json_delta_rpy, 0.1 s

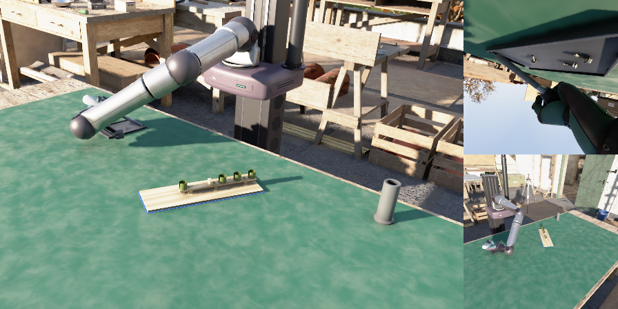R 397 -268 98, -79 -25 55, -32 -60 -73, 0, tips 35 65 102, 20 38 68, 5 37 68, -9 32 64, -22 31 61. Base. Camera 1290 919 604, -71 -54 -44, -62 78 5

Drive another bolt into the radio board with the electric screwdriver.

{"arm": {"thumb": {"thumb_x": -0.4, "thumb_y": 0.4, "thumb_z": -1.3}}}
